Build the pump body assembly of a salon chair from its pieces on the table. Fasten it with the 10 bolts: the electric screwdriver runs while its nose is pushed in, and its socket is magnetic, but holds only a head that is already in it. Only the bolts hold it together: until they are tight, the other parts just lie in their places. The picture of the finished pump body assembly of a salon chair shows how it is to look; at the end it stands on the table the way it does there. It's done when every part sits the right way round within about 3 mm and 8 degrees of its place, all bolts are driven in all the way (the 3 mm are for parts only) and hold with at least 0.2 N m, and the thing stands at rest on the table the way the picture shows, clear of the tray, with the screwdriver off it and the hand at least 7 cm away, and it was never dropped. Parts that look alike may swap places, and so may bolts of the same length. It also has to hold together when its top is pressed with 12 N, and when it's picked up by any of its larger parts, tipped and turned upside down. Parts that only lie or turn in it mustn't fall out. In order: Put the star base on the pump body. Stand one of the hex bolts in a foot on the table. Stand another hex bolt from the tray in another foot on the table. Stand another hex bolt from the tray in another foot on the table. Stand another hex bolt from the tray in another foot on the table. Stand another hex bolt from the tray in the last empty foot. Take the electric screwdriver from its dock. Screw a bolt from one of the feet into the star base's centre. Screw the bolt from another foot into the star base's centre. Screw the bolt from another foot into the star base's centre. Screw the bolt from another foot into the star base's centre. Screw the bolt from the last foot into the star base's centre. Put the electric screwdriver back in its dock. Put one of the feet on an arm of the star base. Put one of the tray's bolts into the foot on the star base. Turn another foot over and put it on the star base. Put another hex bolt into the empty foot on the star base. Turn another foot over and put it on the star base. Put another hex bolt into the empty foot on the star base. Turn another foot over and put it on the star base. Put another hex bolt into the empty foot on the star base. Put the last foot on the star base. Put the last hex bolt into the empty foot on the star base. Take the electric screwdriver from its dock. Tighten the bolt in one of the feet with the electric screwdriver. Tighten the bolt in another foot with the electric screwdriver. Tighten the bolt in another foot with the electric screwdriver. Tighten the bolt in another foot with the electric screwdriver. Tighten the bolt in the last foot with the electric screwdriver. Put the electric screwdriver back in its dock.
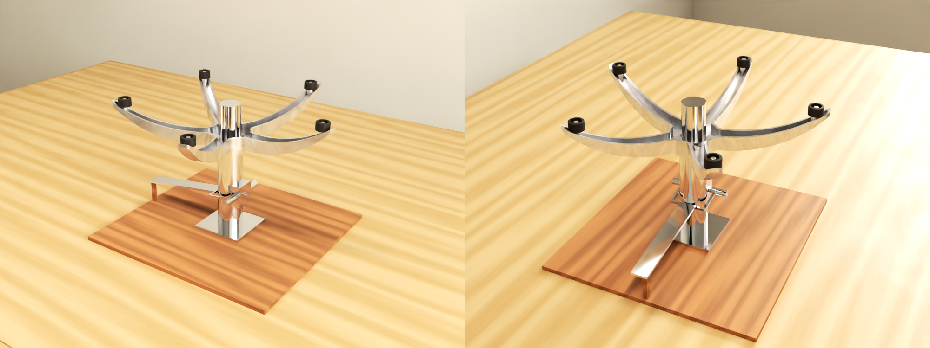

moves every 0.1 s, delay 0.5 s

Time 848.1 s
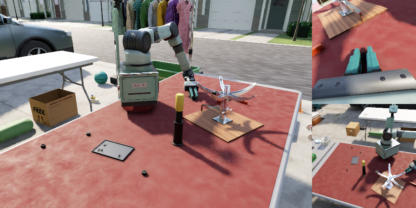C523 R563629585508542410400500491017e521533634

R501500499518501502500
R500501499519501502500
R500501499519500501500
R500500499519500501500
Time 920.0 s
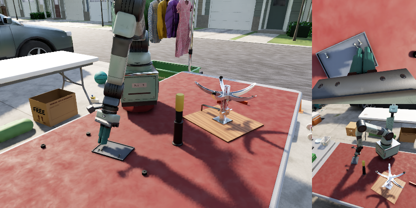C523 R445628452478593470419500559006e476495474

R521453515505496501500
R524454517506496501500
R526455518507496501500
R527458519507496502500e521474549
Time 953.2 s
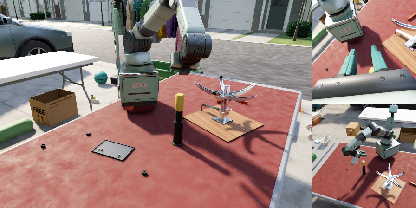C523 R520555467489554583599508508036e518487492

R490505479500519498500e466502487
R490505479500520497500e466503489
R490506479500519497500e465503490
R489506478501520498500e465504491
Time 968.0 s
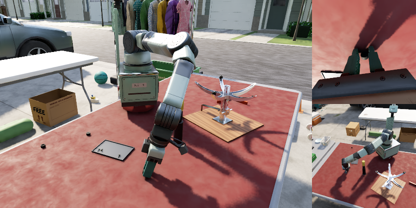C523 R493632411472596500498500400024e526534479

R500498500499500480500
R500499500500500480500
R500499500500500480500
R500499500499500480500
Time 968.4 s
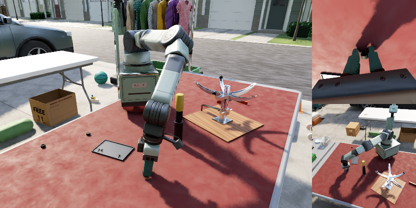C523 R493631411489599500498500400024e520528476

R500499500499500480500
R500499500499500480500
R500499500499500480500
R500499500500500480500
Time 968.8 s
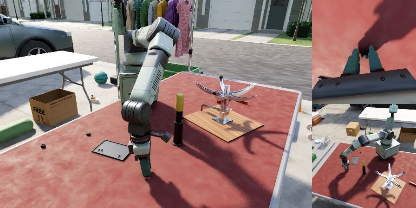C523 R493631411517599500498500400024e506521470

R500499500500500480500
R498499500499500480500
R499499500499500480500
R499499500499500480500
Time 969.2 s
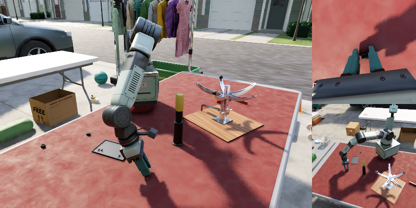C523 R493630411544590499498500400024e490520466

R498499500500500479500
R498499500500500481500
R499500501499500483500
R500499500499500487500
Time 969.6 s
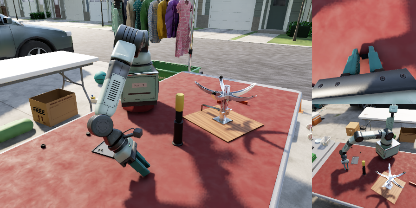C523 R493630411567574499498500400024e475526464

R499499500500500491500
R499499500500500495500
hold
R500500500500500499500
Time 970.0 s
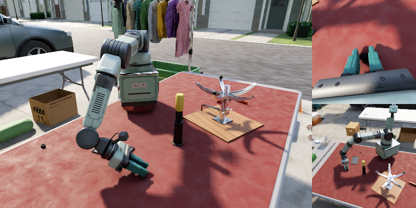C523 R493629411585553499498500400024e463537464

hold
hold
hold
hold
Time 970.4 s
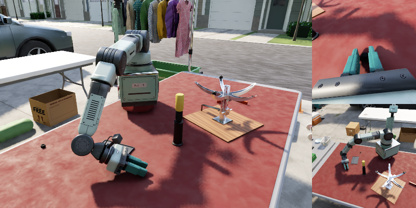C523 R492629411590543498498500400024e458545465

hold
R500500500500500500496
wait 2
R500500500500500500496
hold
R500500500500500500496
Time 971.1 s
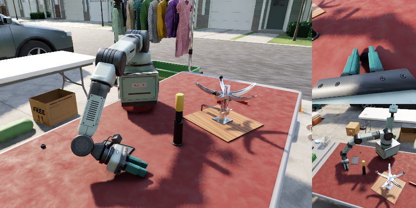C523 R492629411591542499498500400024e457545465

hold
hold
hold
hold
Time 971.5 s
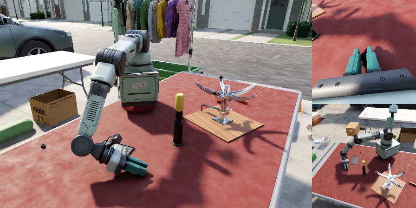C523 R492629411591542499498500400017e457545465

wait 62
R500499499
R501495499
R502490500
R504484502501499501500
R508479505503498502500
R515473509506496504500e520467497
R522468513509494506500
R528467516511492507500
R531467519512491509500
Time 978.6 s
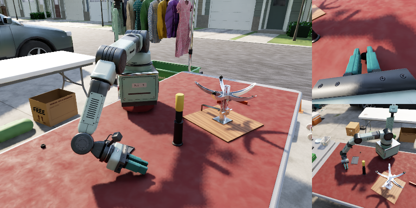C523 R493627411591542499498500400017e458543465

R534469522512491510500
R535471524512492511500
R535475526512492512500
R534477527512492513500
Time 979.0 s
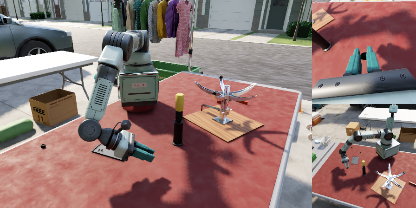C523 R499615415587548508504510401017e465530464

R532478528511492514500
R531477529509492515500
R528478530508493516500
R528480531507494516500
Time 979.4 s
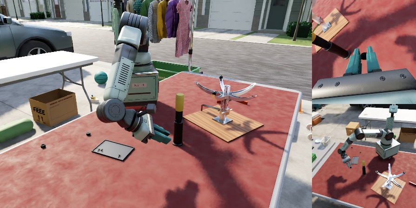C523 R513603424577558527513528405017e479515466

R527482533506494516500
R527483535505494517500
R525484536504495518500
R525484537503495518500
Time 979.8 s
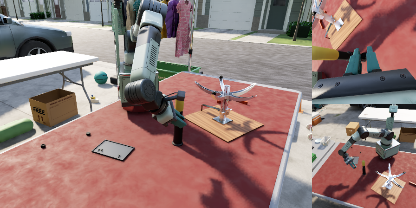C523 R526593437560567543515544411017e495503473

R523485537502495518500
R523486538500495518500
R521487539498496518500
R520487541497496518500
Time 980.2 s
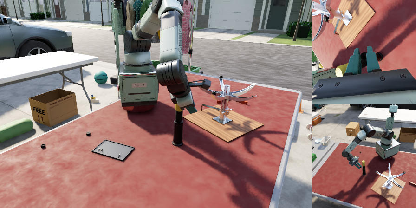C523 R538586451539576553510553416017e510493483

R517488540495497518500
R516489543494497518500
R514491545492497517500
R512492545491497516500
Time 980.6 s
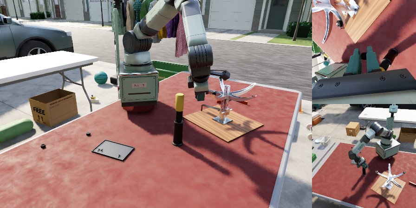C523 R547580467515582555501556417017e523485497

R510492546489497515500
R508494546488497513500
R505495546486497512500
R503497546485498511500
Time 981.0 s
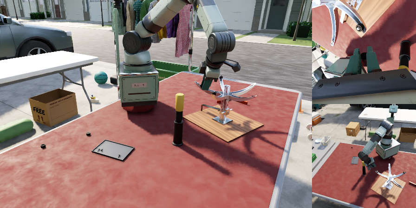C523 R554575484491587548491548412017e532478515

R501500546485498509500
R499503544485498507500
R498506537487498505500
R497509527491499503500
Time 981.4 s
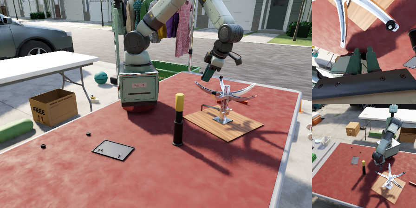C523 R557572503472590533487530406017e536472536

R498512515495500502500
R499513508498500501500
R499511503
R500507500
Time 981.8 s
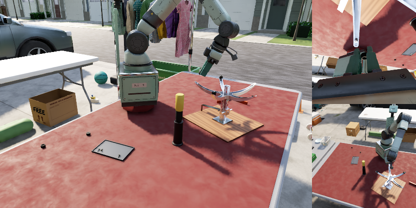C523 R557572521460591511488507401017e534468556

hold
R500501500
hold
hold
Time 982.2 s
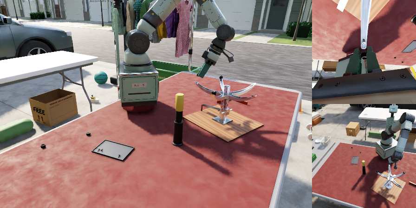C523 R556577527458591505488500401017e535469563

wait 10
R500501500
R500502500
R500504500
R500505500
R500505500
R500504500
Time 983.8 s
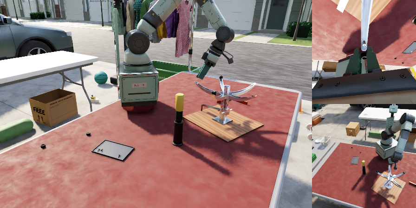C523 R556579527458591505488500401017e536470563

R500505499
R501505499
R501505499
R501505500
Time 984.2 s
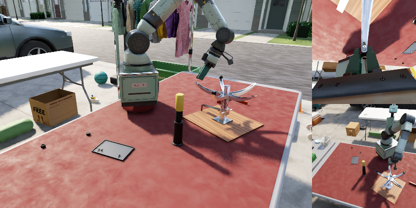C523 R556580527458591505489500401017e536471563

R500506500
R500505500
R501504500
R501504500
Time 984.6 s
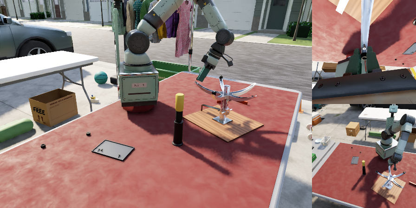C523 R556582527458591505488500401017e538472563

hold
R500502500
hold
hold
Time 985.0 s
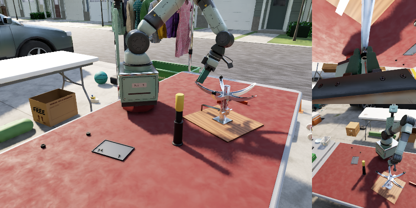C523 R556584527458591505488500401017e539473563

hold
hold
hold
hold
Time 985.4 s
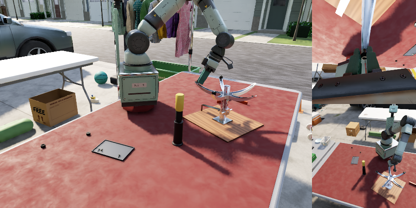C523 R557585527458591505488500401017e540474563

hold
hold
hold
hold
R499500499
hold
R499499499
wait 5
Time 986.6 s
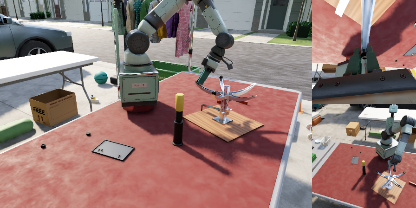C523 R557585527458591505488500401017e540474563

hold
hold
hold
hold
R501501500
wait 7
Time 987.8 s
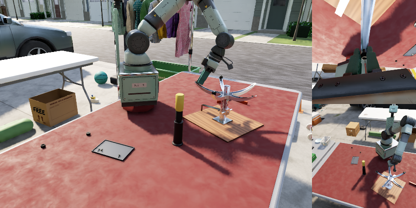C523 R557586527458591505488500401017e540474563

hold
hold
hold
R500500501
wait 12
R500501500
R500502500
R499503501
R499503501
R500500500
hold
hold
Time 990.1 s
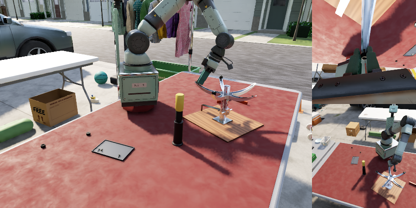C523 R557586527458591505488500401017e540474563

hold
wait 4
R499500501500500500515
R499500501500500500508
hold
